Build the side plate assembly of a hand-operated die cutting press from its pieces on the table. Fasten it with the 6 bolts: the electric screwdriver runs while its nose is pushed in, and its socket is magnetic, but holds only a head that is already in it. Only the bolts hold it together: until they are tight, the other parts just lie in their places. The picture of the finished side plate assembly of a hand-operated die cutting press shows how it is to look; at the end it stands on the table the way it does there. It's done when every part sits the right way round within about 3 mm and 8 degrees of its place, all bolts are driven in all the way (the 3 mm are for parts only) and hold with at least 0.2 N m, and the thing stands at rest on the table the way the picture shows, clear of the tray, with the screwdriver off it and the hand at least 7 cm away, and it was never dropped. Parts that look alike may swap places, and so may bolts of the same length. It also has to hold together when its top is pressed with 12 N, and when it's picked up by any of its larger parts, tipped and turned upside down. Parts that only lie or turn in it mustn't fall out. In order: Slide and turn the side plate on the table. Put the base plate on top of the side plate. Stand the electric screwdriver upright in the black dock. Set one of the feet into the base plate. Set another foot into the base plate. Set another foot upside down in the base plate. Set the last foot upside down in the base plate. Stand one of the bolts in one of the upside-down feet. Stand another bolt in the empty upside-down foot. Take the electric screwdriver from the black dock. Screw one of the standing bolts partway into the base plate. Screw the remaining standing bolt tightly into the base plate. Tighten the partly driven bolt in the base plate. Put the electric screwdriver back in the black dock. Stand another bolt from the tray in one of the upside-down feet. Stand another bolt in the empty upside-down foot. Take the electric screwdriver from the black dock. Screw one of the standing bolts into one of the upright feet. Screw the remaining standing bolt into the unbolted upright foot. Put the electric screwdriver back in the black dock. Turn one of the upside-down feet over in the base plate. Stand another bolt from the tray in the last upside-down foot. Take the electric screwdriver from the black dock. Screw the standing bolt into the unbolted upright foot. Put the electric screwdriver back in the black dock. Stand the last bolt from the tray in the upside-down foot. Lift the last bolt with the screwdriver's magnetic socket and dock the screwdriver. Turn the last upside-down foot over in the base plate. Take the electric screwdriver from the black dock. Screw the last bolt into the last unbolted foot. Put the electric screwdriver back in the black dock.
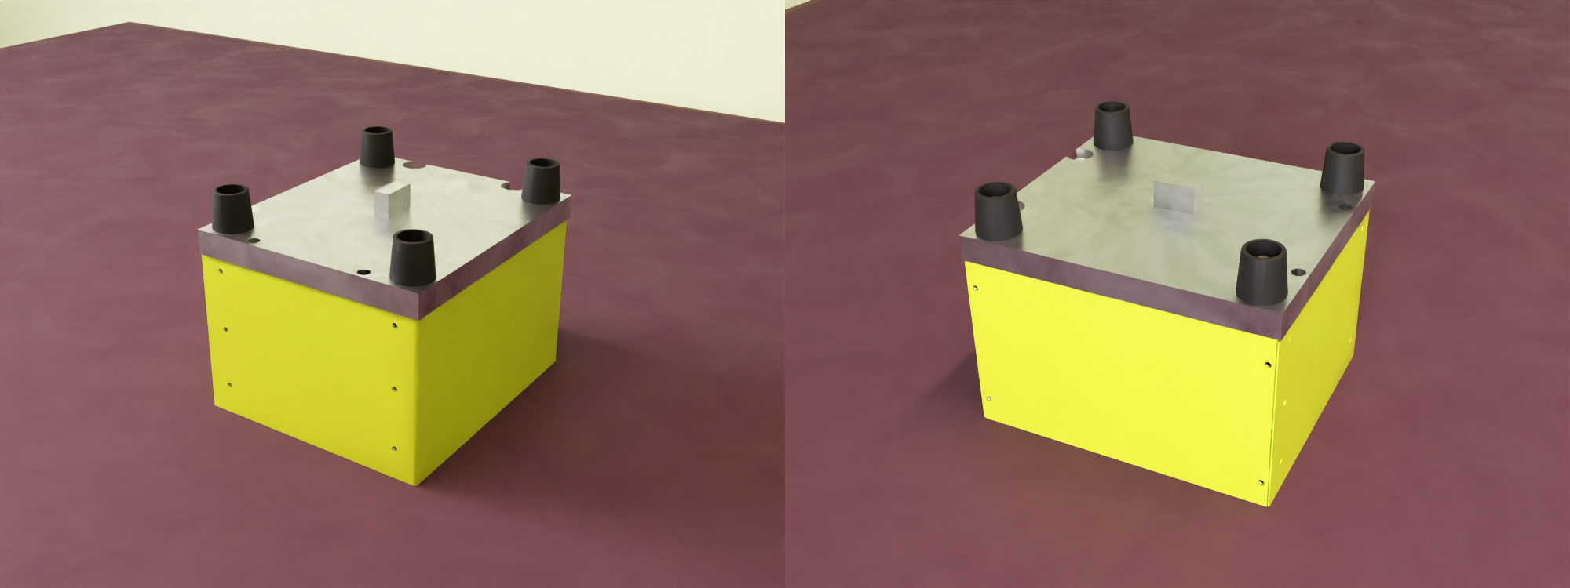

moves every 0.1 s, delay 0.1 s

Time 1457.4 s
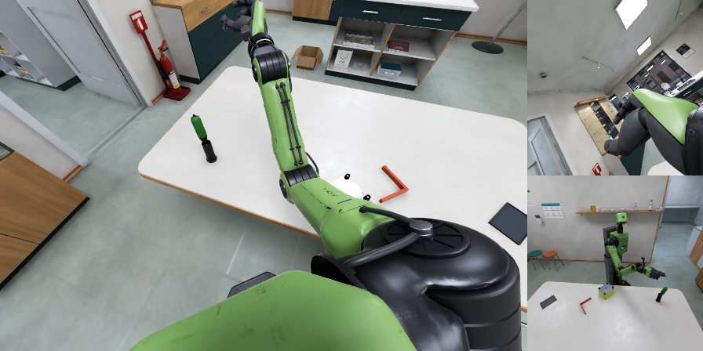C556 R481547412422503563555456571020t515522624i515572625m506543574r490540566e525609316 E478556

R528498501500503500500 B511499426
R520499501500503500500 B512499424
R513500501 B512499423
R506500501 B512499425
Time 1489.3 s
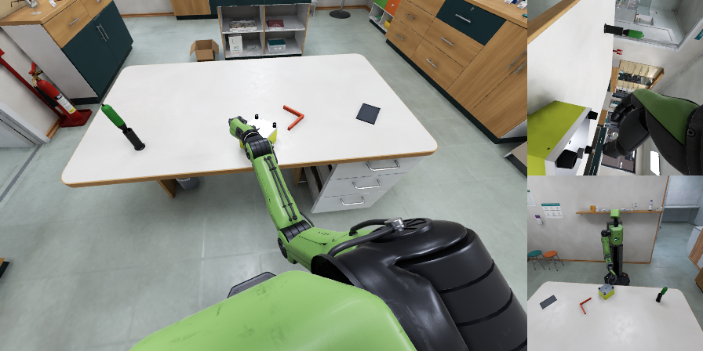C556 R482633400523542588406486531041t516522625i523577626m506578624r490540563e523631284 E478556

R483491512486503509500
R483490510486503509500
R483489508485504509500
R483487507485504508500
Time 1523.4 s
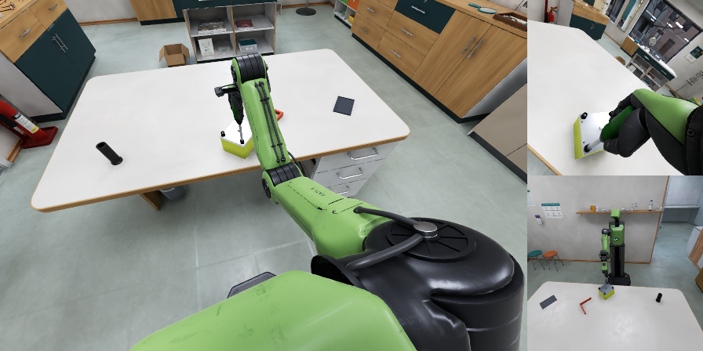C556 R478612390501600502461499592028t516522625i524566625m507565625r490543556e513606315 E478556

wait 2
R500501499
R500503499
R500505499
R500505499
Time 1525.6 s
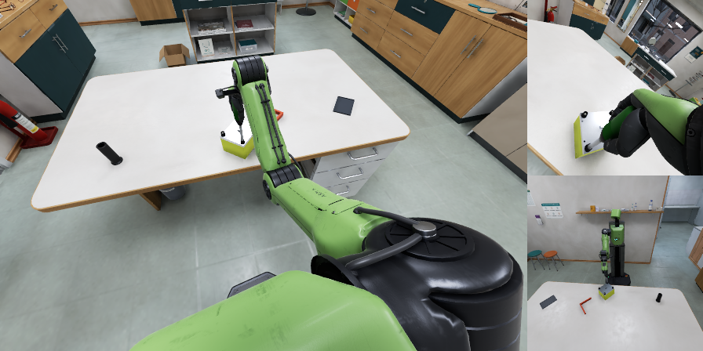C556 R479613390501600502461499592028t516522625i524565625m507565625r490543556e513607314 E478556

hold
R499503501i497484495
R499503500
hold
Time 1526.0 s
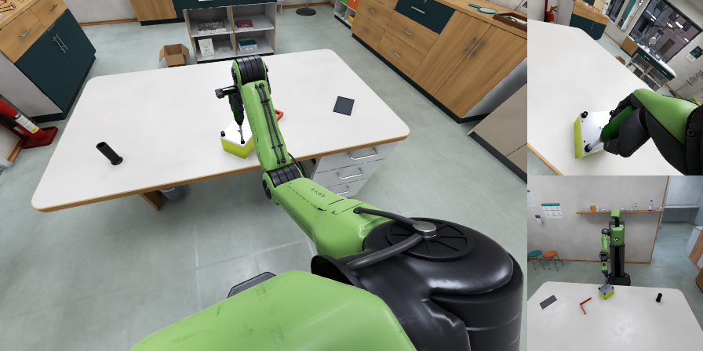C556 R479613390501600502461499592028t516522625i524565625m507565625r490543556e513607314 E478556

R500502500
R500499500
R499497501
hold
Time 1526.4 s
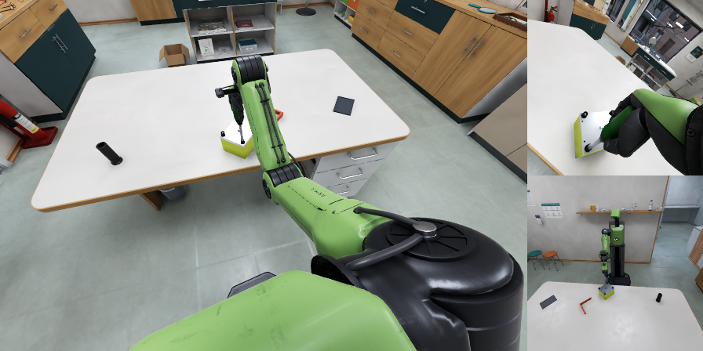C556 R479612390501600501461499592028t516522625i524566625m507565625r490543556e513607314 E478556

Rt502533488
hold
hold
hold
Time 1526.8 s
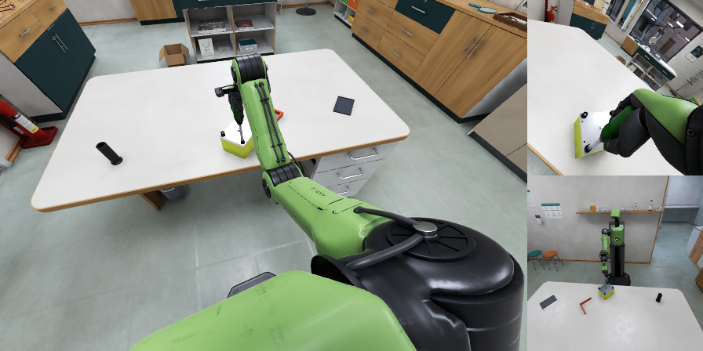C556 R478612390501600501461499592028t516522624i524566626m507565625r490543556e513606314 E478556

R500501499i498483494
R500504499
R500506499
R500506500
Rt503533489i497484495
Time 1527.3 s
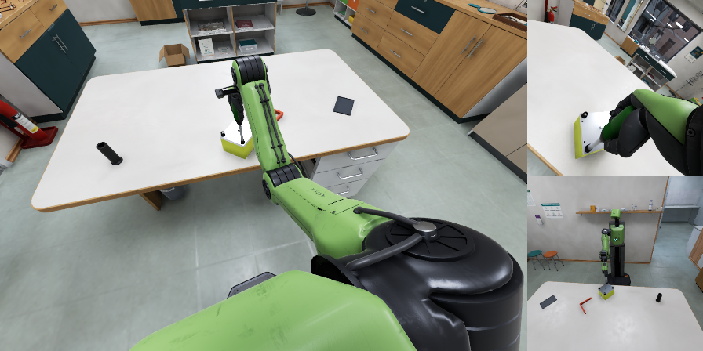C556 R478613390501600502461499592028t515522624i525565625m507565625r490543556e513607314 E478556

hold
R500505500
hold
Rt504533489
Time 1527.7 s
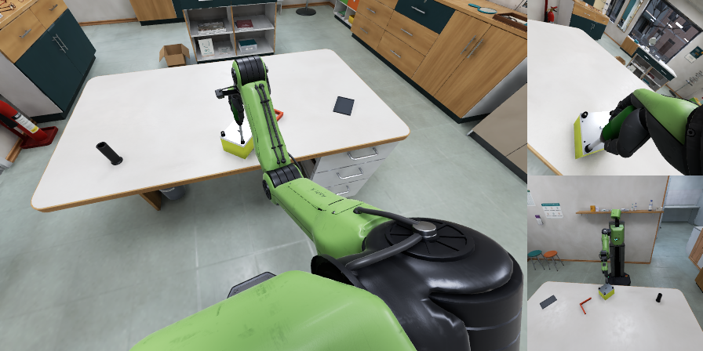C556 R478613390501600502461499592028t515522624i525565625m507565625r490543556e513607314 E478556

R500505500
hold
R500505500
hold
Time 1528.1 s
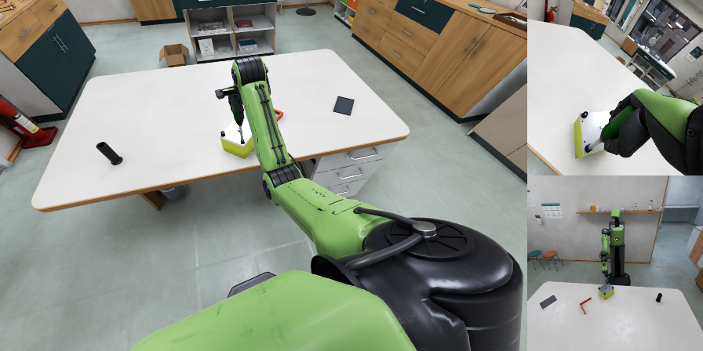C556 R478613390501600502461499592028t515522624i525565625m507565625r490543556e513607314 E478556

R500506500
hold
hold
hold
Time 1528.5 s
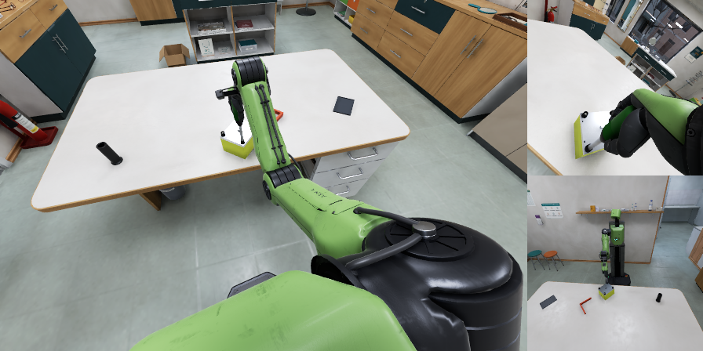C556 R478613390501600502461499592028t515522624i525565625m507565625r490543556e513607314 E478556

hold
hold
Rt505533488
hold
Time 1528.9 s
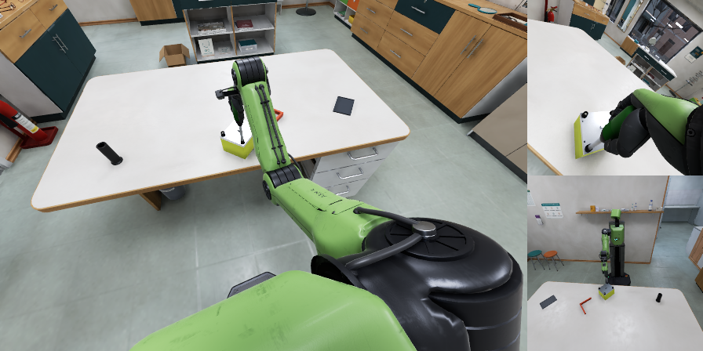C556 R478613390501600502461499592028t515522624i525565625m507565625r490543556e513607314 E478556

hold
R499505500t504533489
R499505500
Rm498485494
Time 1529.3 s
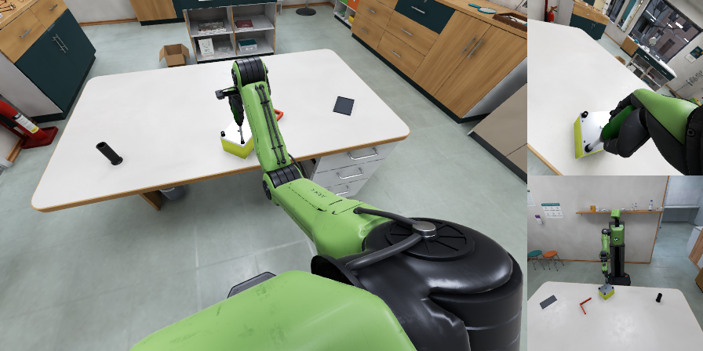C556 R478613390501600502461499592028t516522624i525565625m507565625r490543556e513607314 E478556

hold
hold
R500505500i497483494
Rt503533489
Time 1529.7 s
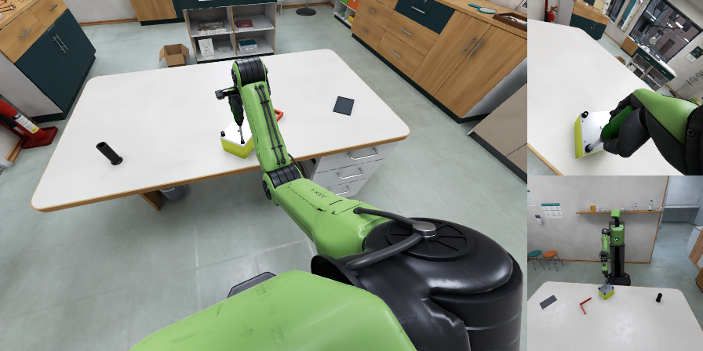C556 R478614390501600502461499592028t516522624i524566625m505564625r490543556e513607314 E478556

R500505500
hold
R500505500t502533489
hold
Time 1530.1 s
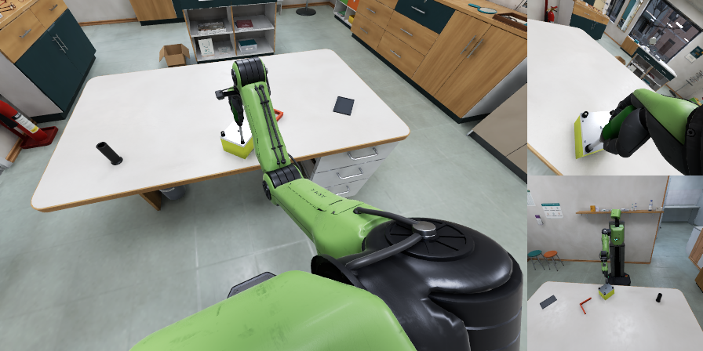C556 R478614390501600502461499592028t516522624i524566625m505564625r490543556e513607314 E478556

R500506500
hold
R500505500
hold
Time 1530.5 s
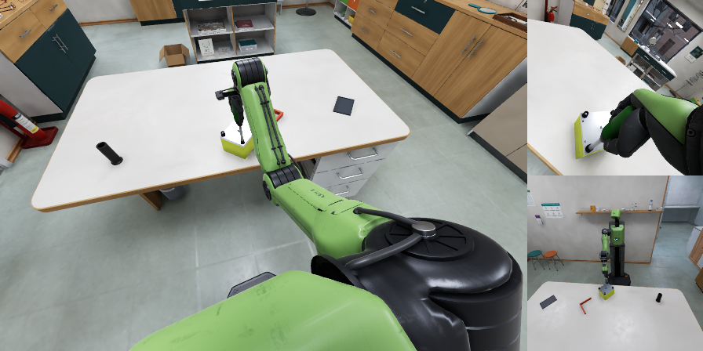C556 R478614390501600502461499592028t516522624i524565625m505564625r490543556e513607314 E478556

Rt502533489
R500505500
hold
hold
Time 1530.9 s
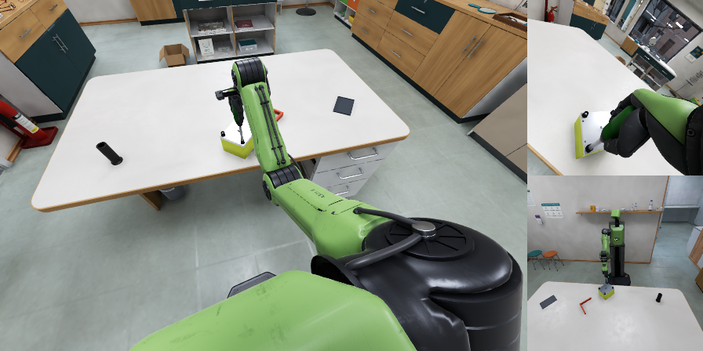C556 R478614390501600502461499592028t515522624i524565625m505564625r490543556e513607314 E478556

hold
hold
R502505501t514533489i497486495
Rt517533489m500484493
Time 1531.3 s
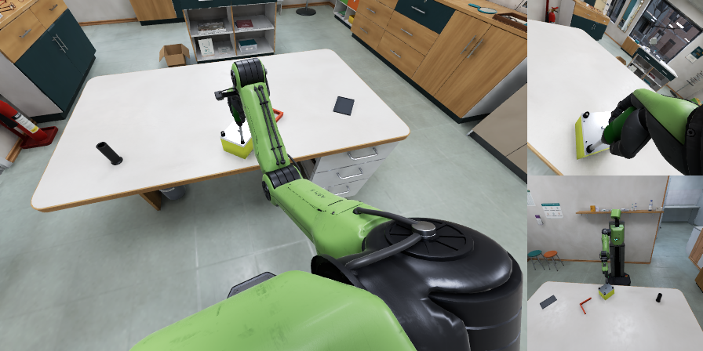C556 R477614390501600502461499592026t504523623i525563625m505565625r490544556e513607314 E478556

R503505501i497484495
Rt509533489m501486494
Ri497482494
hold
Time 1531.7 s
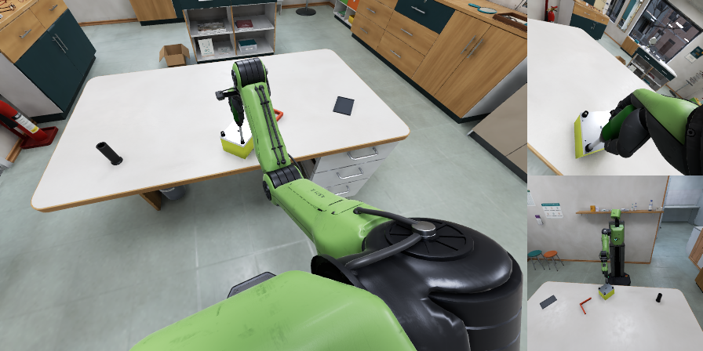C556 R478614390501600502461499592028t515522624i525566625m505564625r490543556e513607314 E478556

hold
hold
hold
R499504499
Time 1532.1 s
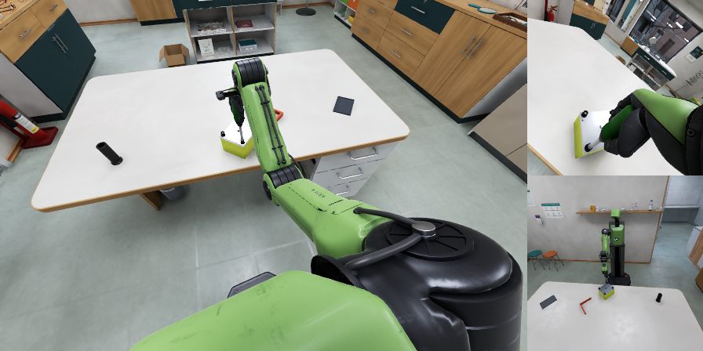C556 R479614391501600502461499592028t515522624i525566625m506564625r490543556e513607314 E478556

R499502499
R499500500
R499499500
R499498500
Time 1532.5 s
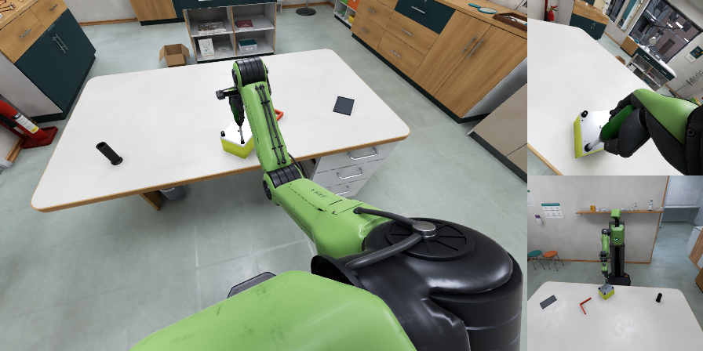C556 R479613390501600502461499592028t515522624i525566625m506564625r490543556e513607314 E478556

R499495500
R499492500i496481493
R500487500
R500481499
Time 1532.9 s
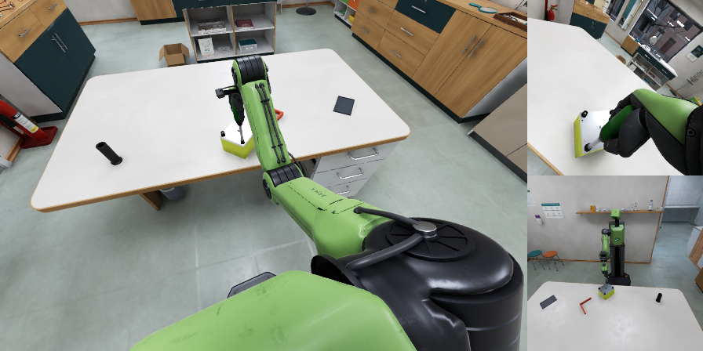C557 R479613390502600501461500592028t516522624i525566625m506564625r490543556e513606314 E478556

R500481498
R499483499m499487494
R499486500
R499490500
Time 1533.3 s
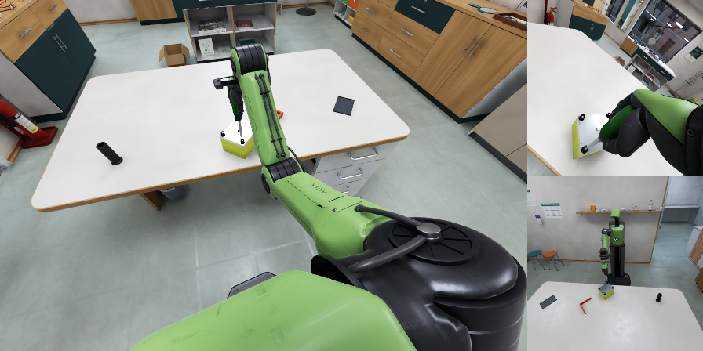C556 R479606390501600502461499592028t517522624i525566625m506564625r490543556e512603317 E478556

R500493499
Rt503533488
hold
hold
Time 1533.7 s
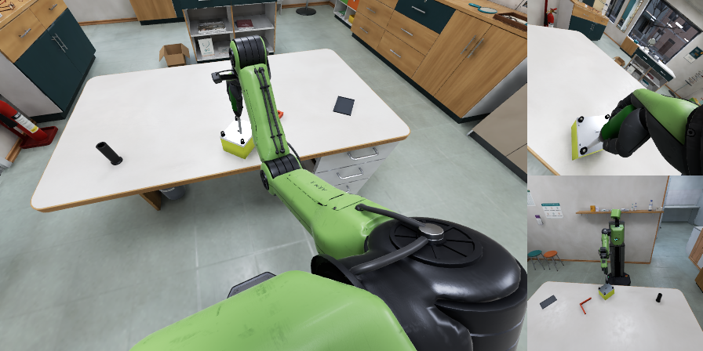C556 R479603390501600501461499592028t517522624i525566625m505563625r490543556e512602318 E478556

Rt502533488
hold
hold
Rt502533489
hold
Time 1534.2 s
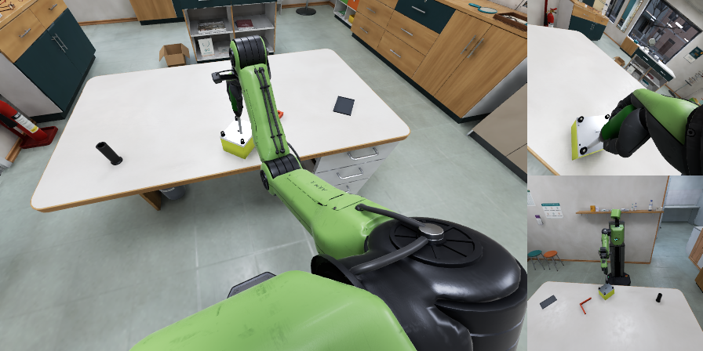C556 R479603390501600501461499592028t517522624i525566625m505564625r490543556e512602318 E478556

hold
hold
hold
hold
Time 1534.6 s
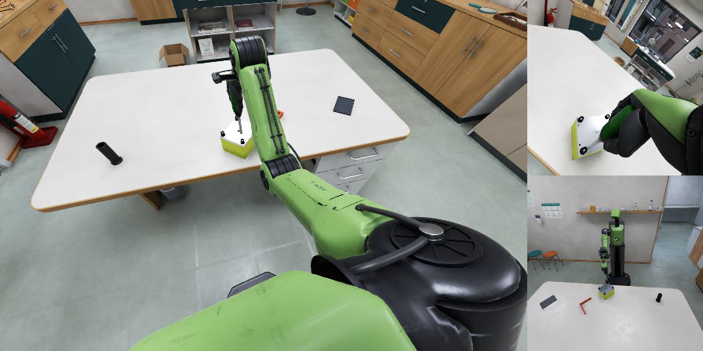C556 R479603390501600501461499592028t516522624i525566625m505564625r490543556e512602318 E478556

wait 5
Rt502533489
hold
hold
hold
hold
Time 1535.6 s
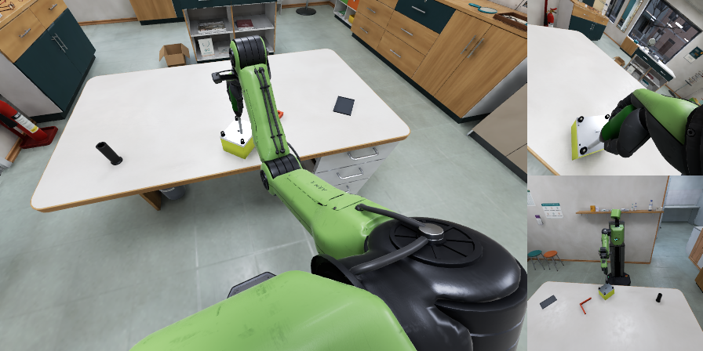C556 R479603390501600501461499592028t515522624i525566625m505564625r490543556e512602318 E478556

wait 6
Ri496480493
hold
hold
hold
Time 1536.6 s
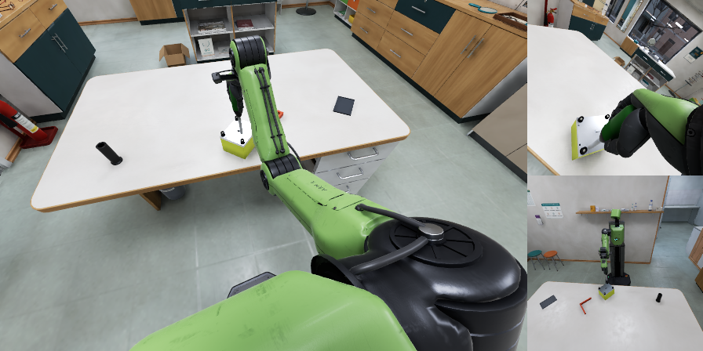C556 R479603390501600501461499592028t515522624i524566625m505564625r490543556e512602318 E478556

Rt504533489
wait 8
Rt505533489
hold
Rm501487494
hold
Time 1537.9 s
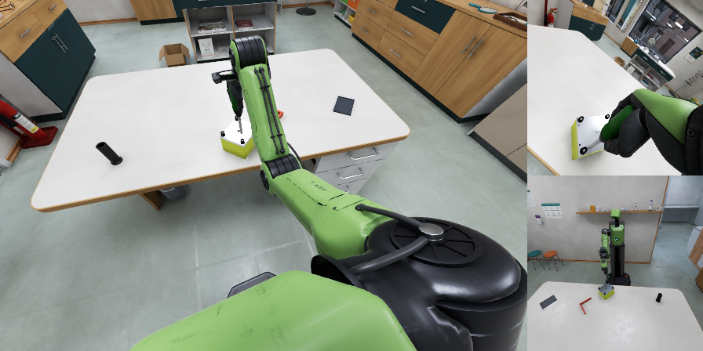C556 R479603390501600501461499592028t515522624i524566625m505564625r490543556e512602318 E478556

hold
Rm499488495
hold
hold
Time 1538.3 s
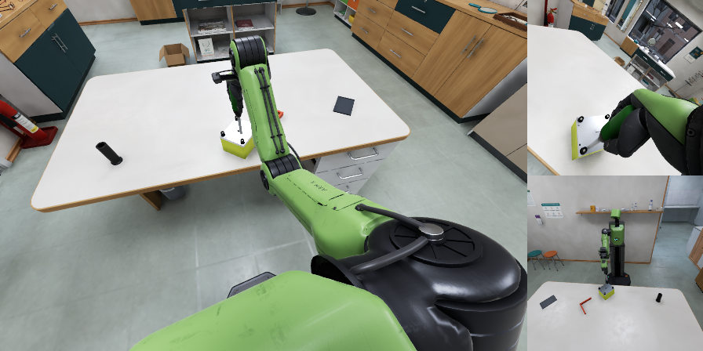C556 R479603390501600501461499592028t516522624i524566625m507564625r490543556e512602318 E478556

Rm500487494
hold
hold
hold
hold
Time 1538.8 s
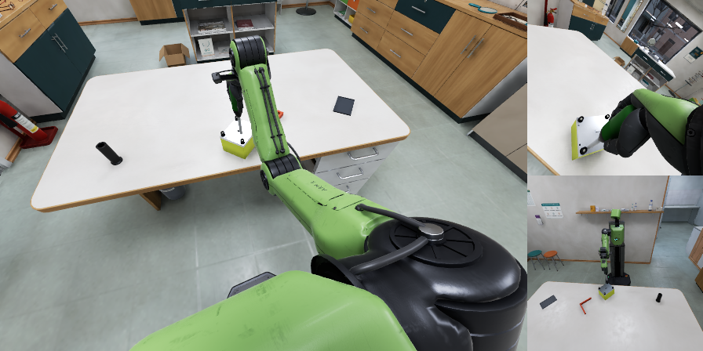C556 R479603390501600501461499592028t516522624i524566625m507564625r490543556e512602318 E478556

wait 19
R497497499500499500500
R489493499500497500500
R478488499500494500500
R467482497500491500500
R463478496500490500500
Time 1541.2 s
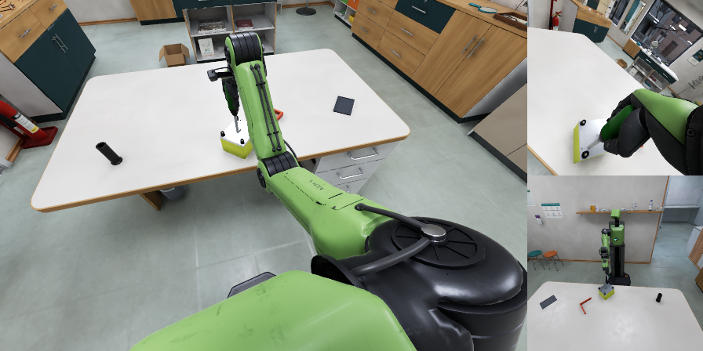C556 R474601390501600501457499590028t516522624i524566625m507564625r490543556e508599318 E478556

R469481494500491500500
R479487494500494500500
R490494496
hold
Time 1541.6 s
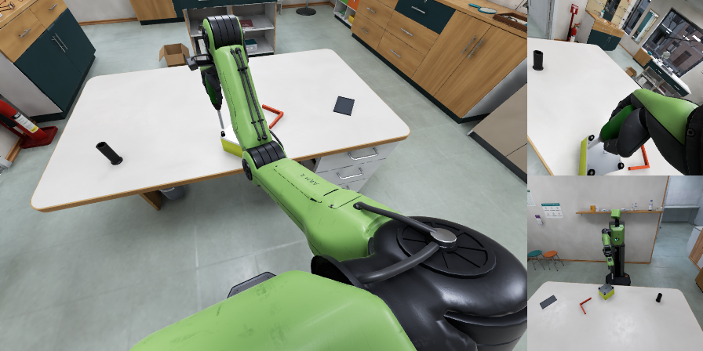C556 R462594388501600501446500584028t516522624i524566625m507564625r490543556e501592319 E478556

hold
hold
B501500501
R497498498500499500500 B505500507
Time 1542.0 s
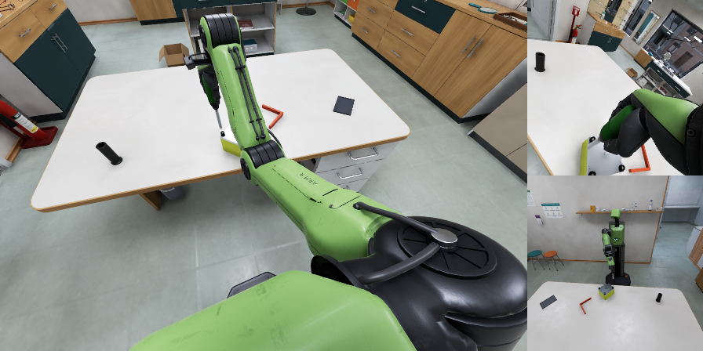C556 R461594388501600501446500584028t516522624i524566625m507564625r490543556e500591319 E478556

R490498497500498501500 B514500519
R478499496500495501500 B524501534
R469501495499494501500 B533501547
R466501494499493501500 B541502557
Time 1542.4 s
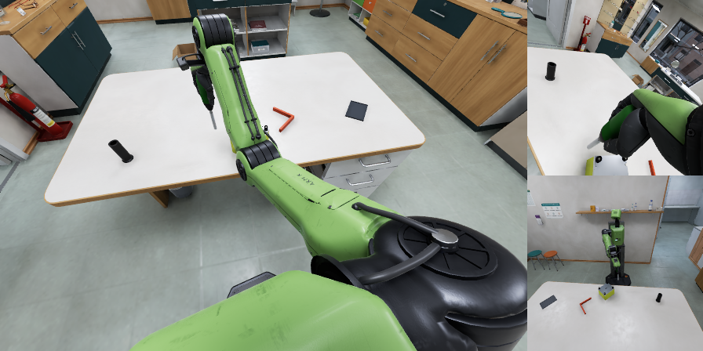C556 R454593387499600501442499581028t516522624i524566625m507564625r490543556e500591317 E478556

R471499492499494501500 B548503566
R475498491499495501500 B552503572
R481499494500496500500 B554504574
R487498495500497500500 B554504575
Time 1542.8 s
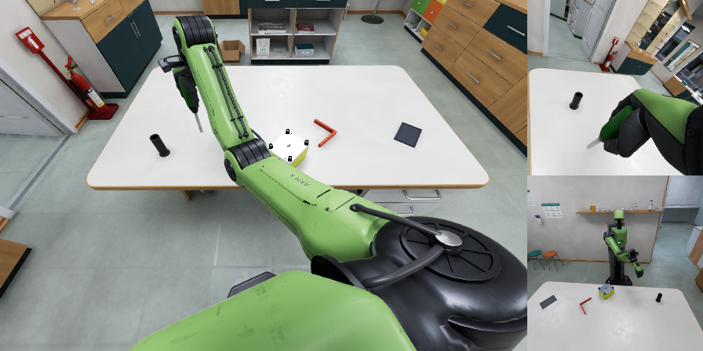C556 R443593383498600499435499576028t516522624i524566625m507564625r490543556e496587313 E478556

R493498496 B553504573
R501498499 B549503566
R508498501501502500500 B544503559
R515498503501503500500 B536502550
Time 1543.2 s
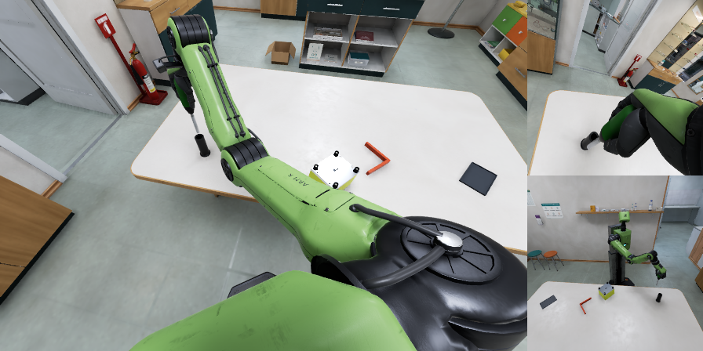C557 R442594383499600499434500575028t516522624i524566625m507564625r490543556e494586313 E478556

R520498503501504500500 B528501538
R526497505501506500500 B518501523
R531497506501507499500 B508501511
R532498506501506499500
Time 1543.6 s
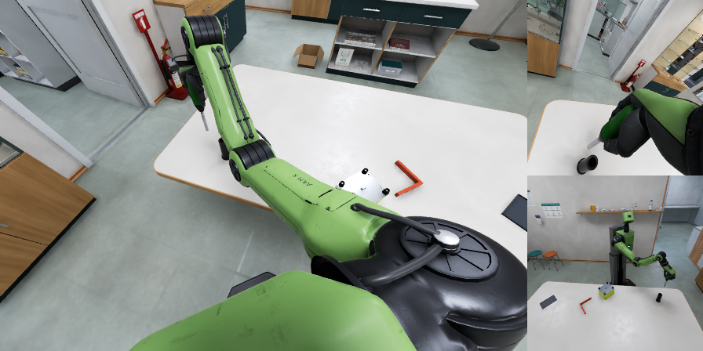C557 R451594385499600501440499580028t516522624i524566625m507564625r490543556e496589316 E478556

R527497504501505499500
R516497503500504499500
R506499502
R501500501
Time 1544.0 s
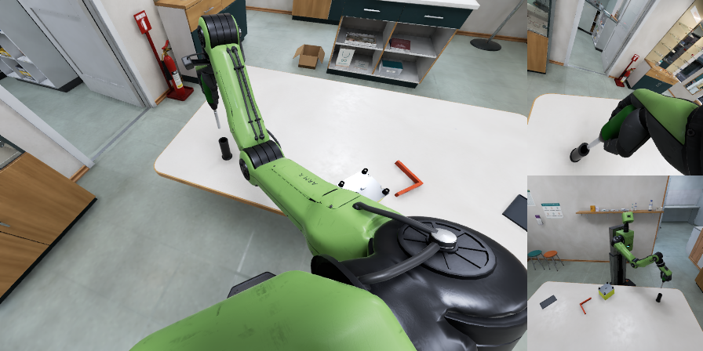C556 R460593388500600501445499584028t516522624i524566625m507564625r490543556e500591319 E478556

R501499500
R502498499
hold
hold
